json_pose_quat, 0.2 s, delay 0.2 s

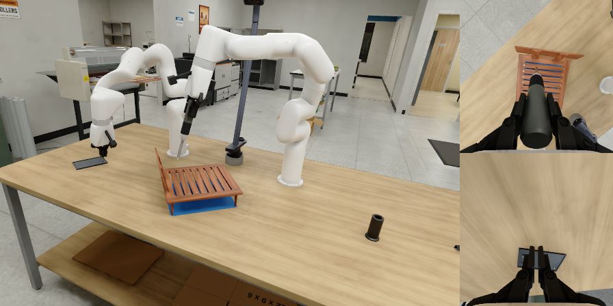R 429 -503 105, -5 -14 -99, 96 -26 -1, 5. L 471 14 400, 15 -22 -96, -65 -76 7, 32. Camera 1315 540 646, -85 -37 -38, -42 91 5
{"right": {"position": [0.429, -0.503, 0.105], "rotation": [0.042, 0.792, 0.606, -0.060], "gripper": 0.005}, "left": {"position": [0.471, 0.014, 0.400], "rotation": [0.077, 0.930, -0.342, 0.111], "gripper": 0.032}}

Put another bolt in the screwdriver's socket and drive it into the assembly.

{"right": {"position": [0.377, -0.572, 0.078], "rotation": [0.081, 0.839, 0.520, -0.136], "gripper": 0.008}, "left": {"position": [0.455, 0.079, 0.362], "rotation": [0.020, 0.958, -0.283, 0.036], "gripper": 0.000}}
